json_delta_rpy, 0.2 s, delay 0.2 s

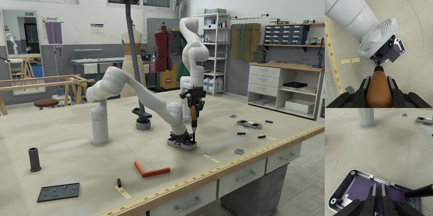R 390 23 39, -42 57 -71, 80 60 0, 8. L 436 61 204, 0 -4 -100, -99 14 0, 36. Camera 1424 -866 599, -78 56 -27, 58 81 0

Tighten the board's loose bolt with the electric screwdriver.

{"right": {"grip": 0.11}, "left": {"position": {"x": 0.7, "y": 0.5, "z": -1.3}, "grip": 0.24}}
